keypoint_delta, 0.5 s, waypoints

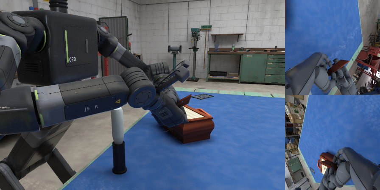R 112 181 630, 35 0 94, 44 88 -16, 8, tips 17 31 106, 18 63 107, 6 45 63, -10 43 56, -22 42 51. L 87 193 617, -20 0 -98, -47 -88 9, 8, tips 17 -31 106, 18 -62 108, 7 -45 63, -10 -43 56, -22 -42 52. Base. Camera 401, 0 24 97, 100 1 0

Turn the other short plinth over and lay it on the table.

R500500500498496501502504499t500496500i500503500m500500501r500500501l500500500 L500500500504507499496493501t500500499i500505498m500501500r500500500l501501501 B500500500
